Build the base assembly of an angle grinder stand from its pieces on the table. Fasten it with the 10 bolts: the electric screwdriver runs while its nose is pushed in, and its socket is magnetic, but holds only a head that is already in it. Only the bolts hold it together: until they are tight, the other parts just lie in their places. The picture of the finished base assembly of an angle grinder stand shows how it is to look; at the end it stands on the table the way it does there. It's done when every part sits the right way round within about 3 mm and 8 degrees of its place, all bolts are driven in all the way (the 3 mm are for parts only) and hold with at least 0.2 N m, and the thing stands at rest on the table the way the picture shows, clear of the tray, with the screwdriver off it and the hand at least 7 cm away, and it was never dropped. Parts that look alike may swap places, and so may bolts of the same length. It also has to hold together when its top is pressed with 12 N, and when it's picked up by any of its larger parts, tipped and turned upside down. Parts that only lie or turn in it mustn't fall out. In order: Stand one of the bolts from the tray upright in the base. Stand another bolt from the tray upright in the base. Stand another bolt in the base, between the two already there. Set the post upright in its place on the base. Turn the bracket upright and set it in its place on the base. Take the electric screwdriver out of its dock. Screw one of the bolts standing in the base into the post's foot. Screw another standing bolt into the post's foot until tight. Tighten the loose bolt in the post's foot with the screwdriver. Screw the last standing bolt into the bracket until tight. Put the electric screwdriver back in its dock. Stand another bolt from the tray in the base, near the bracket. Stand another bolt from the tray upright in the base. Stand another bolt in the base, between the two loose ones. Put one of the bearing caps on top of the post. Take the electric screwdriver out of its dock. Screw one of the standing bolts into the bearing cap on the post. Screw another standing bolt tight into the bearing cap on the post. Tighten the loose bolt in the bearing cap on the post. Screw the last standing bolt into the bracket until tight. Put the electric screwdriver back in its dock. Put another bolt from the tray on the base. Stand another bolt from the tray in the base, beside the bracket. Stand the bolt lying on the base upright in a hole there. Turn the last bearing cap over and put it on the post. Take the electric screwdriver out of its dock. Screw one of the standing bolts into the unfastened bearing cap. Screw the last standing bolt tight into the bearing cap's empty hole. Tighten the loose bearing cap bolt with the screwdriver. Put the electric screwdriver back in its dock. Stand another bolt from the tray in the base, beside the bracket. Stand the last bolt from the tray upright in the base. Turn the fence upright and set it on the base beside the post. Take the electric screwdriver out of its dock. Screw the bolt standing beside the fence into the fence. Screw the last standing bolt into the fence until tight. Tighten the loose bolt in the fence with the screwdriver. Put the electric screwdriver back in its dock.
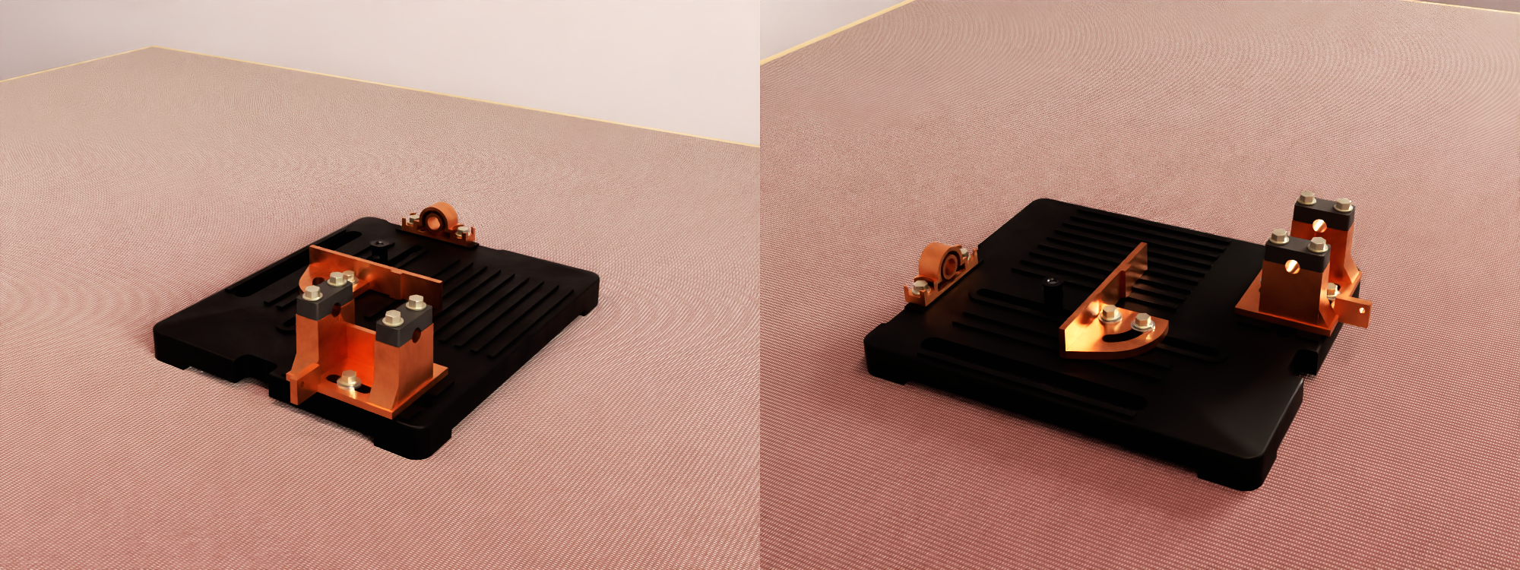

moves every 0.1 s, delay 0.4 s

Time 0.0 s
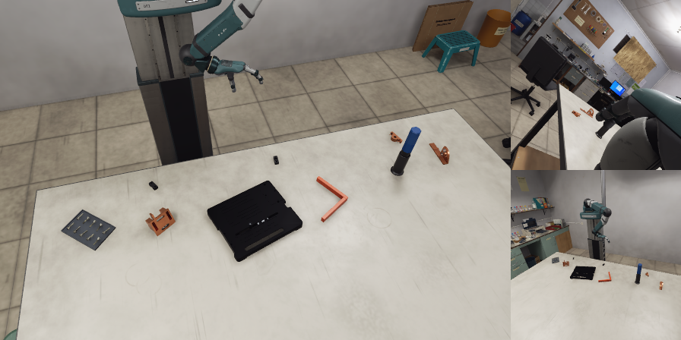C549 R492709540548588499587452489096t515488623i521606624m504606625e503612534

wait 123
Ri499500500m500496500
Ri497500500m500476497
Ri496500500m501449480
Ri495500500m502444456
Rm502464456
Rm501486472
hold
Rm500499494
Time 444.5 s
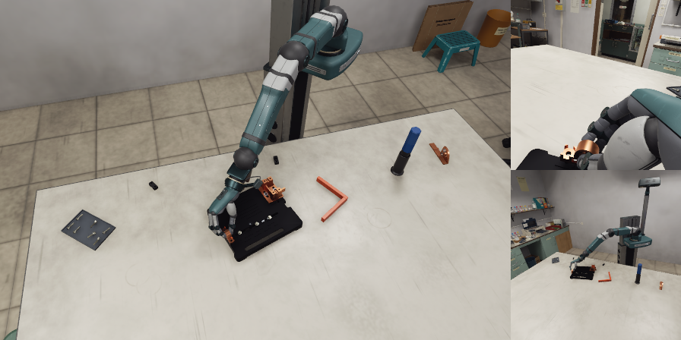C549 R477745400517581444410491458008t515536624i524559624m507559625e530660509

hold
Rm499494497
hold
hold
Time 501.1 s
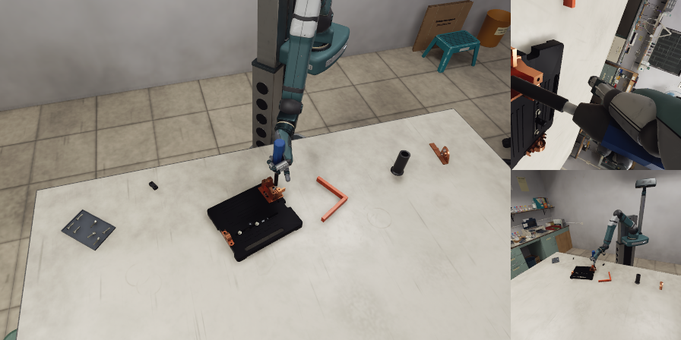C549 R507719439424543451555501417000t565596579i521536583m505531573e542615528

R500503500
R500503500
hold
R500502500
hold
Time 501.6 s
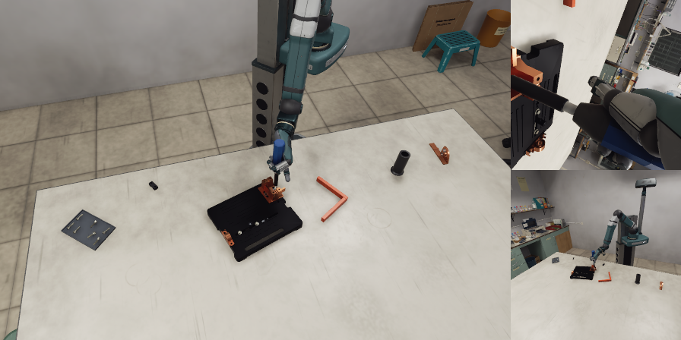C549 R507719439424543451555501417000t565596579i521536583m505531573e541615528

hold
hold
hold
hold
hold
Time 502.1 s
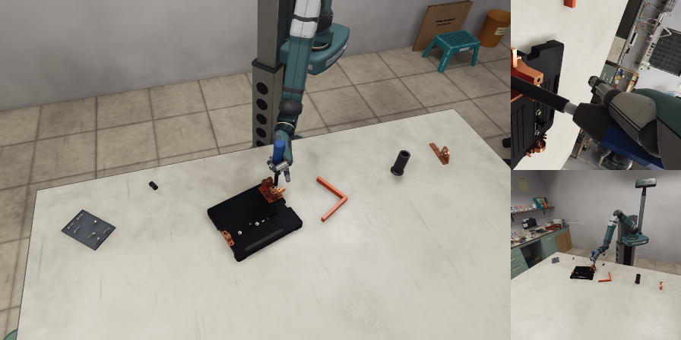C549 R507720439425543451555501417000t565596579i521536583m505531573e542615528

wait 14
R500500500
R499498500
R499498500
hold
hold
R500500500
R501501501
R501502501
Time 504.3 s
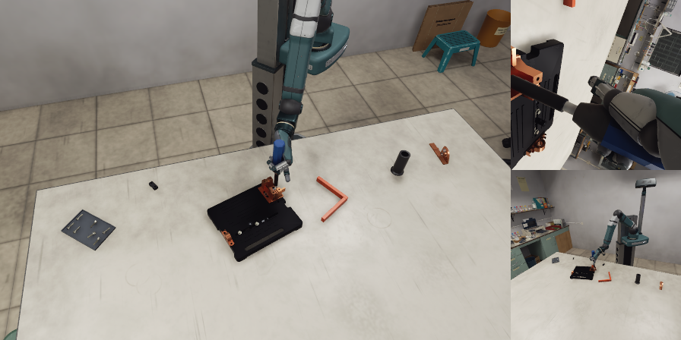C549 R507719439424543451555501417000t565596579i521536583m505531573e542615528

hold
hold
hold
hold
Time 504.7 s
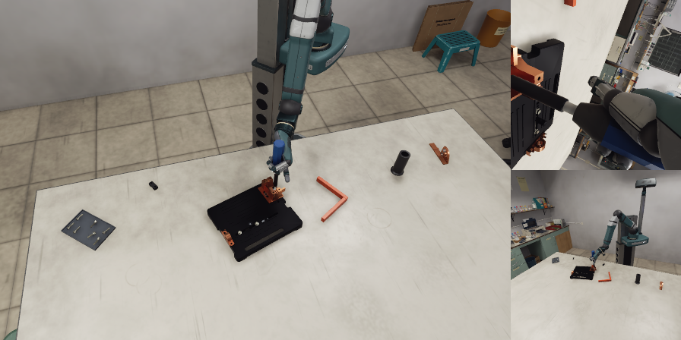C549 R507720439424543450555501417000t565596579i521536583m505531573e541615528

hold
hold
hold
hold
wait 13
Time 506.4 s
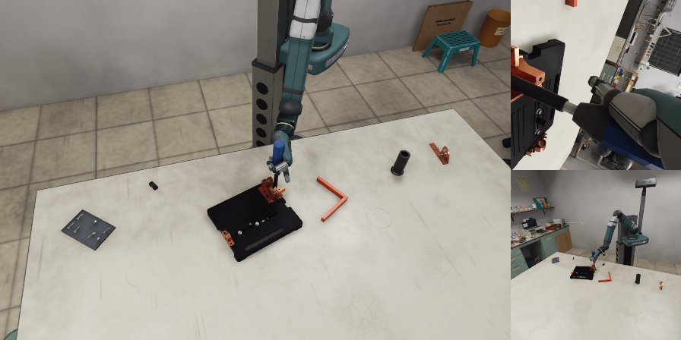C549 R507720439424543450555501417000t565596579i521536583m505531573e541615527

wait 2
R500499499
R500501498
R500503499
R501505500
R501505500
R501504500
R500503500
hold
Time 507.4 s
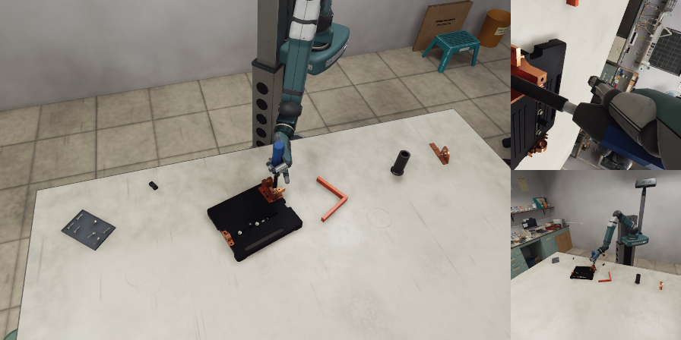C549 R507722439424543450555501417000t565596579i521536583m505531573e541617527

hold
hold
R500500501
R500501501
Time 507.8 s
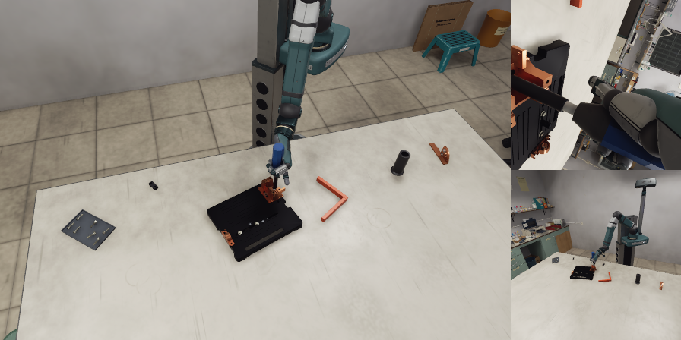C549 R507723439424543451555501417000t565596579i521536583m505531573e541618526

R501501501
R501501500
R501502500
R500502500
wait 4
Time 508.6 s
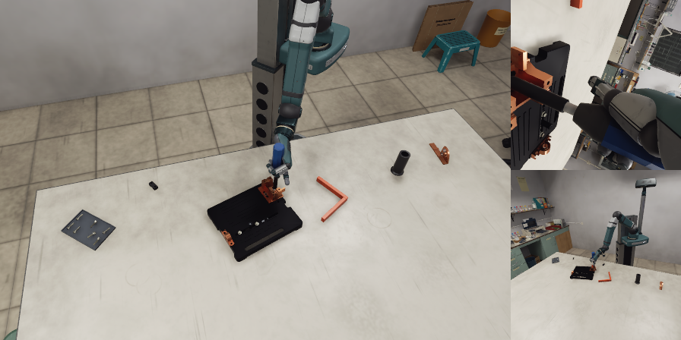C549 R507723439424543451555501417000t565596579i521536583m505531573e541618526

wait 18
R500499500
R500497501
R500497501
hold
hold
hold
hold
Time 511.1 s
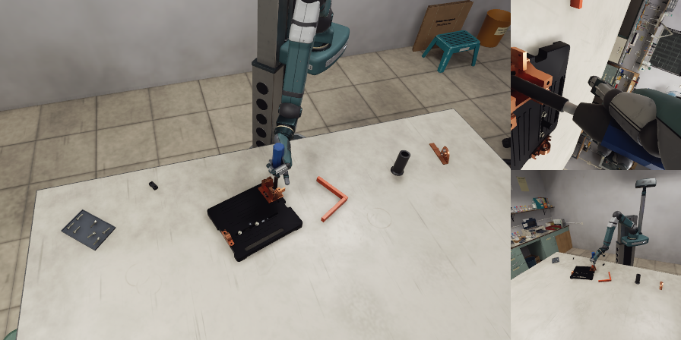C549 R507723439424543451555501417000t565596579i521536583m505531573e541617526

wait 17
R501499500
hold
R501500499
R501501499
hold
R501500500
Ri501499489
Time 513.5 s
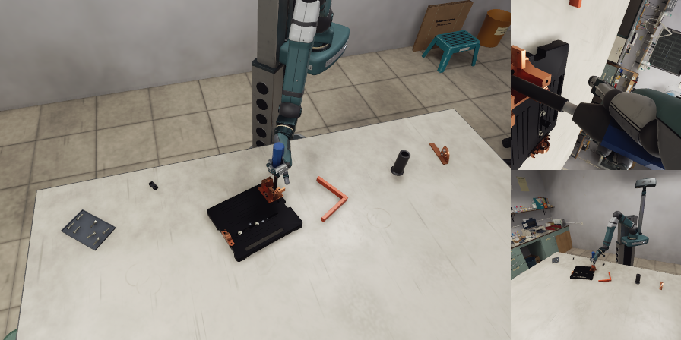C549 R507722439424543450555501417000t566596579i521536583m505531573e541617526

R500501501
hold
hold
R501501500
hold
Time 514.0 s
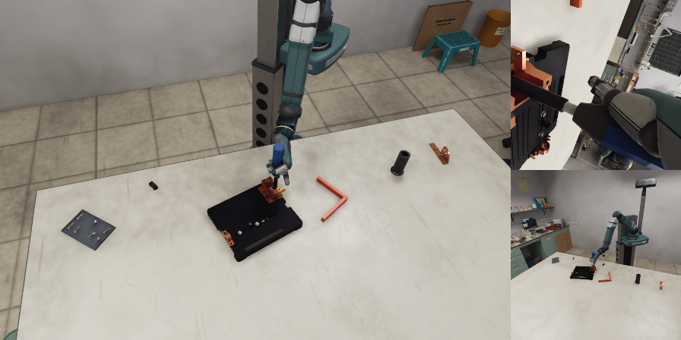C549 R507723439424543450555501417000t566596579i521535583m505531573e541618526

R500502500
hold
R500501500
hold
hold
